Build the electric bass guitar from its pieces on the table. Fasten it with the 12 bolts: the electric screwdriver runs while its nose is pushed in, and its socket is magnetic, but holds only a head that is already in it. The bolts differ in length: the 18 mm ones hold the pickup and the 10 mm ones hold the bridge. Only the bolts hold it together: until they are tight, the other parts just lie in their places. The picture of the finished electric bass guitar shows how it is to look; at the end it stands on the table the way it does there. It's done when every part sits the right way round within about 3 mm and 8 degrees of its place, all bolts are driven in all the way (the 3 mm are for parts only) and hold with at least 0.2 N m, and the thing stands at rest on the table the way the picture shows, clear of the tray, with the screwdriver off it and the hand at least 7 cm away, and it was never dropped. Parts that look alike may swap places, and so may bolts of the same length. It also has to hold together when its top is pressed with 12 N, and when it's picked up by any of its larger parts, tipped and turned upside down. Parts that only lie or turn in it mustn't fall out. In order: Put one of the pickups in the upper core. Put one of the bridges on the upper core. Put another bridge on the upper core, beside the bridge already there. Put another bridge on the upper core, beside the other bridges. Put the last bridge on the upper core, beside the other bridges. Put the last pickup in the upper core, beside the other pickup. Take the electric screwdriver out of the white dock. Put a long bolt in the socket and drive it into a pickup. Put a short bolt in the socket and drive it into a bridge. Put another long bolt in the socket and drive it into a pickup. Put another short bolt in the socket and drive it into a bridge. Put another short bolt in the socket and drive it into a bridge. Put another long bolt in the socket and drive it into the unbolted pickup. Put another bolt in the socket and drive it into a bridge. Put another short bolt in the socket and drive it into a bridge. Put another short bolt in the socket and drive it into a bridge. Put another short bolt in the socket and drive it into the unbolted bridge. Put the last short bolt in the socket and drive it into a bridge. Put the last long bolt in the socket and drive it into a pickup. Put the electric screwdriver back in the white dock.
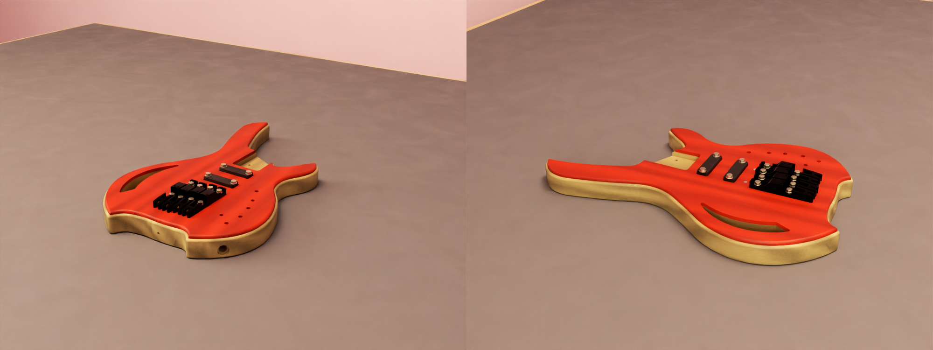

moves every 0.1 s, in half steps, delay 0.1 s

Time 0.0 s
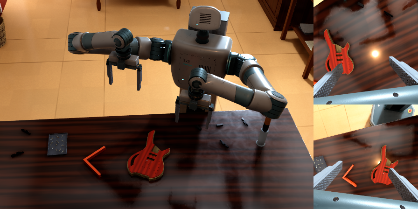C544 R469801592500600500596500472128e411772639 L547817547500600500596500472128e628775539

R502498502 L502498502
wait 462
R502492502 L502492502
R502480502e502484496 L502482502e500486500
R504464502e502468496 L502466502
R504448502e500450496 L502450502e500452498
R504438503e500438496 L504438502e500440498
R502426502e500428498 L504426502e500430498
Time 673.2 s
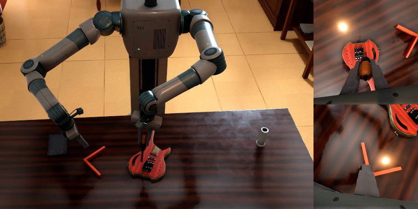C544 R417869555533594509544493411000e353801624 L493840535496600501403496526027e565751581

R400520514483464527500 L504518501
R400520514485464527500 L503512503
R402522513487464528500 L503508503
R404530513487464528500 L503504503
R415536512489466526500
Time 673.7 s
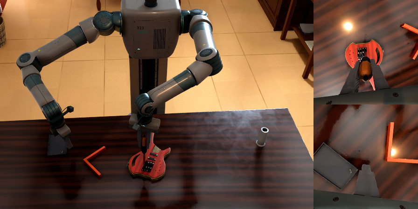C544 R396874558512599504568494426000e348797630 L493843535499600500403499526027e563753581

R431542512492470525500
R452542509493476519500
R476534506
R491524504
R499516504
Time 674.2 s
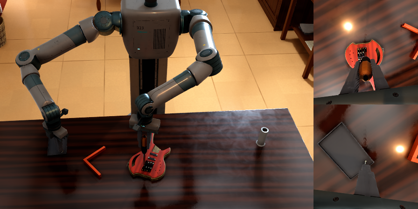C544 R386882559500600500578500438000e346798633 L493843535499600500403499526027e563753581

R500510502 L501496504
R501506502
hold
hold
hold
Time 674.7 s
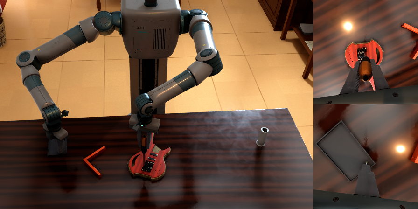C544 R386884559500600500578500438000e347798633 L493843535499600500403499526027e563753581

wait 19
L502500500
L502504500
L502506500
L504506501
L503504503
L503502503
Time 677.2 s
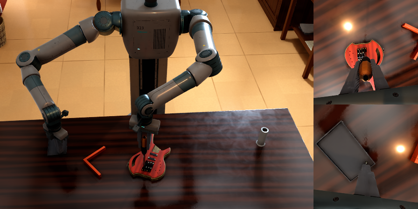C544 R386884559500600500578500438000e347798633 L493845535499600500403499526027e563754581

hold
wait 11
L501498502
L500500502
L500500500
L499500498
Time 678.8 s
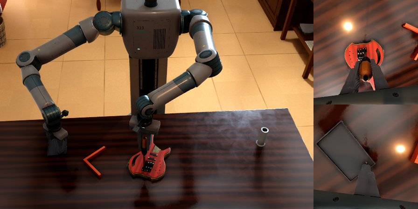C544 R386884559500600500578500438000e347798633 L493846535499600500403499526027e563754580

L500500498
L500500500
L500500500
L502500500
L501500502
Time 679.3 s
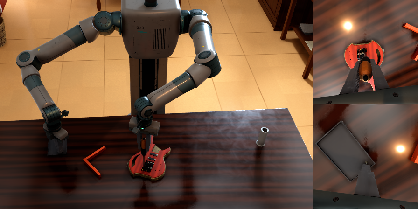C544 R386884559500600500578500438000e347798633 L493846534500600501403499526027e562755580

hold
hold
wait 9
R500500500 L501500502
R500504500 L503498505
R501508502 L504498507
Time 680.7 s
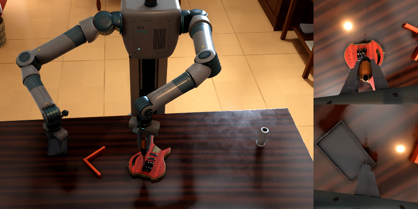C544 R386885559500600500578500438000e347799633 L493846534499600500403499526027e562755580

R501510502
R503508503 L501498504
R503506503 L498498501
R505502505 L500496500
R504500507 L503496503
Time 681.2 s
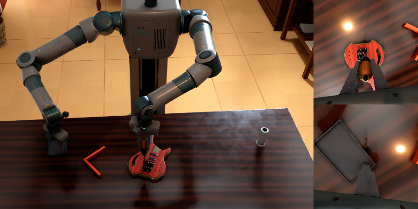C544 R386887559500600500578500438000e347799633 L493847535500600500403500526027e562755580

R506498510 L503496505
R508498510 L500496506
R510496511 L500496502
R508496510500500502500 L500498498
R502492507495502505500 L502498500
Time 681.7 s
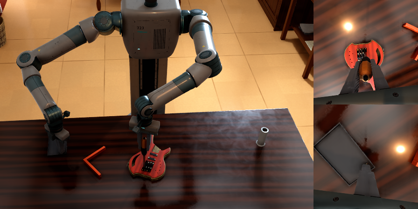C544 R387887561500600500578500438000e347799633 L493846535500600500403500526027e562755580

R500490502489502510500 L503500503
R500490500482504516500
R500490500476504523500
R500492500471506524500
R500492500471506524514
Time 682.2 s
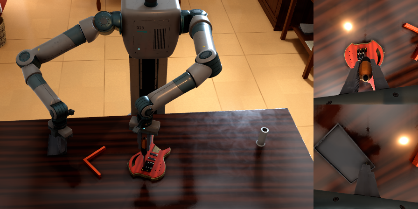C544 R387885561488598487577501436000e345799636 L493847535499600500403499526027e563755580

R501492502474504520509
R501492502479504517500
hold
hold
hold
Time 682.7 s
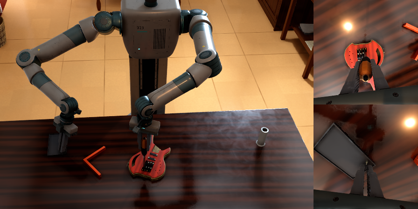C544 R387884561477594475575501434008e345800637 L493847535499600500403499526027e562755580

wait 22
R502500500500496500500 L501502502
R502504500500492500500 L501504502
R502508500498490500500 L501506502
R502510500 L501508502
R502510500 L501508502
